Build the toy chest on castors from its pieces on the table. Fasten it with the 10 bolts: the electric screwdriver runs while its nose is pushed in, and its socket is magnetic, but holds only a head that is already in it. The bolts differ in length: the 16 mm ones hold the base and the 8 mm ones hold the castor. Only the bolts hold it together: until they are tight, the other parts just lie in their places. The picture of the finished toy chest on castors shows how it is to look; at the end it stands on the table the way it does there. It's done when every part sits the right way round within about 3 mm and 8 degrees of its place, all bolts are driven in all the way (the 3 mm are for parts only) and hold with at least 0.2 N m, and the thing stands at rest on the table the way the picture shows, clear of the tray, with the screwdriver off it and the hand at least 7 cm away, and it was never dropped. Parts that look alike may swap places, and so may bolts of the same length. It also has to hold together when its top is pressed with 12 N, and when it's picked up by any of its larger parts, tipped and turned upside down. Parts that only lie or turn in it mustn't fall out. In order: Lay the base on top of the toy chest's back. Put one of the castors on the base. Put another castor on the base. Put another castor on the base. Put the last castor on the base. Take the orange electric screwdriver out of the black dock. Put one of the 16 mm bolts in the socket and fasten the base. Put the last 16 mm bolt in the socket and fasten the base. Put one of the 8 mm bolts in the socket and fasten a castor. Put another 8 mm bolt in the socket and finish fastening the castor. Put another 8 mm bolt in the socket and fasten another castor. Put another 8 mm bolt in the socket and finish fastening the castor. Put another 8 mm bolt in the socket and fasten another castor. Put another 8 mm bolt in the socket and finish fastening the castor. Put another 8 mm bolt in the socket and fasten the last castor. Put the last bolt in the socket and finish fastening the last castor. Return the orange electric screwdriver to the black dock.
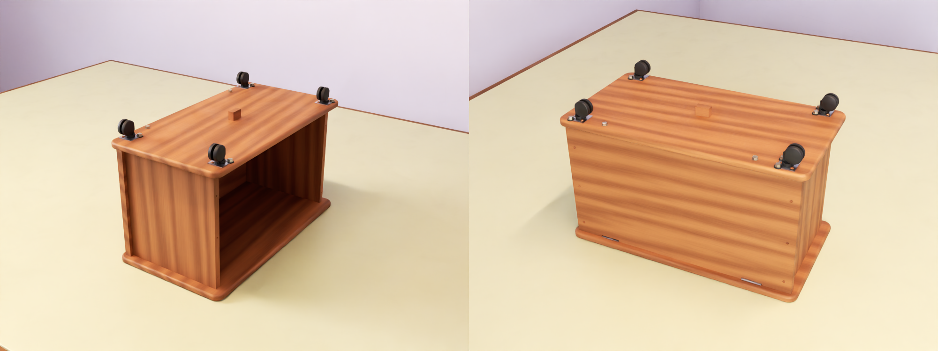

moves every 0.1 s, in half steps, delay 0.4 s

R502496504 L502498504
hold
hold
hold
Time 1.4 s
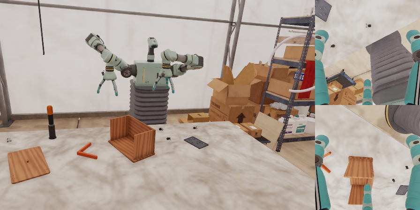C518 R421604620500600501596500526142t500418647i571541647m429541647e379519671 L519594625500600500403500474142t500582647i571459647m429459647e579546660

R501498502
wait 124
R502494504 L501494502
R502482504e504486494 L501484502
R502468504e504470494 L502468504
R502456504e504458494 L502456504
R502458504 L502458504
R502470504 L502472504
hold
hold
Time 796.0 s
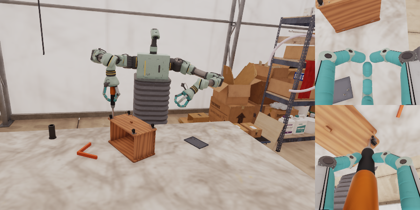C518 R437601567506600499420505560022t500480644i516509644m484510644e399544628 L543618613428559464438466570010t500513633i511494632m489493632e630583687

hold
hold
hold
hold
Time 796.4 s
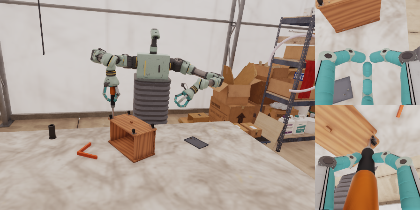C518 R437601567506600499420505560022t500480644i516509644m484510644e399544628 L543618613428559464438466570010t500513633i511494632m489493632e630583687

hold
hold
R493548505
R493532505504500498500
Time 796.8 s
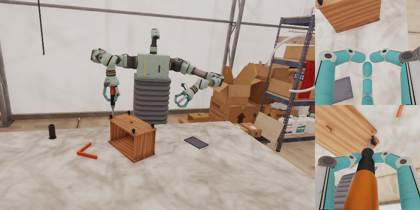C518 R437601567506600499420505560022t500480644i516509644m484510644e399544628 L543618613428559464438466570010t500513633i511494632m489493632e630583687

R493512505502500499500
R495496504
R496484506499500498500
hold
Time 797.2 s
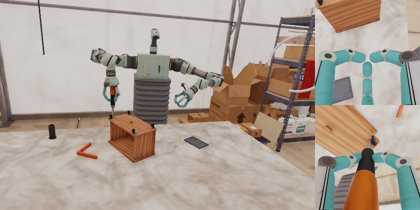C518 R437601567506600499420505560022t500480644i516509644m484510644e399544628 L543618613428559464438466570010t500513633i511494632m489493632e630583687

R499490507m533480472
R498492505
R500488504
R500484504
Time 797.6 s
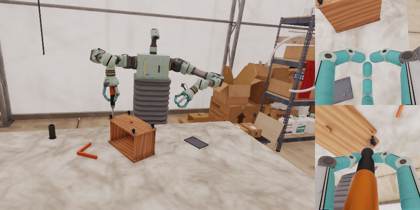C518 R437601567507600500420505560022t500479644i516509644m484510644e398543629 L542618613428560465437466570010t500513633i511494632m489493632e630583687

R500480504
Ri468482473
hold
hold
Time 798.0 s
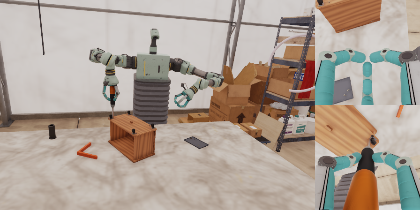C518 R436600567507600499420506560022t500479644i516509644m484510644e397543629 L542618613428559465437466570010t500513633i511494632m489493632e630583688

hold
hold
hold
hold
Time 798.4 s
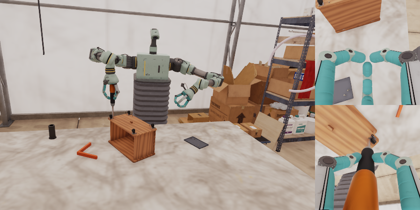C518 R436598567507600499420506560022t500479644i516509644m484510644e397541630 L542618613428559465438466570010t500513633i511494632m489493632e630583688

hold
hold
hold
R499496503
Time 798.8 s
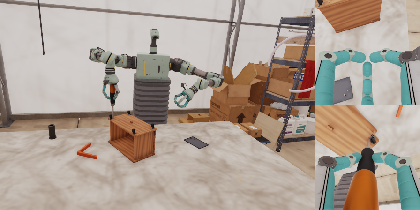C518 R436598567507600499420506560022t500479644i516509644m484510644e397541630 L542618613428559465437466570010t500513633i511494632m489493632e630583688

hold
hold
hold
hold
hold
hold
hold
hold
Rm533481472
hold
hold
Ri468481473
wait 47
Rm533480473
hold
hold
hold
Rm533480472
hold
hold
hold
hold
hold
hold
hold
hold
hold
hold
hold
hold
R500494504
R500486504
R500474504
R500452504
R500432504
R499416503
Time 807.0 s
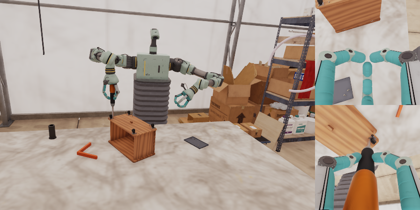C518 R436598567507600499420506560022t500479644i516508644m484510644e397541630 L542618613428559465437466570010t500513633i511494632m489493632e630583688

R499412503
R499422503
R500438504
R500460504
